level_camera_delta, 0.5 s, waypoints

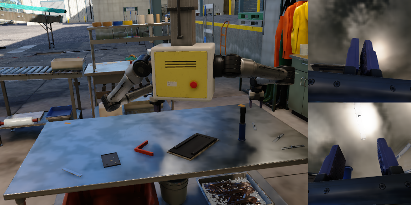R 668 666 1889, 0 100 0, 98 0 -20, 56. L -10 660 1880, 0 100 -1, 73 0 68, 8. Base. Camera 819, -2 31 95, 100 5 0

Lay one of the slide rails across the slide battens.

R501600499500500500500 L500500500500500500501 B500500500
